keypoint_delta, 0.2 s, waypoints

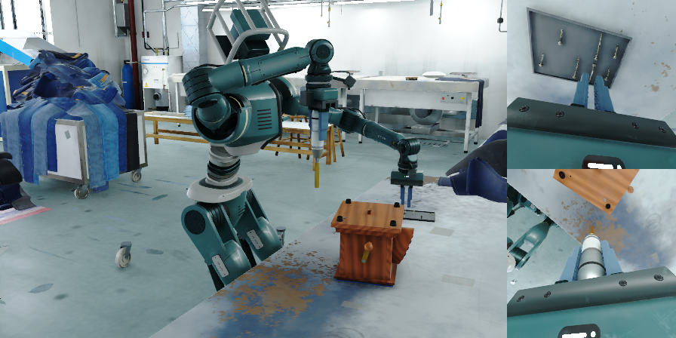R 162 241 1341, 0 100 0, 43 0 -90, 31. L 539 585 1826, 0 100 0, -95 0 32, 11. Base. Camera 623, 0 24 97, 100 2 0

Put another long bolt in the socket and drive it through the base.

R500499500513500472486500529 L499516496500500500500500500 B500500500
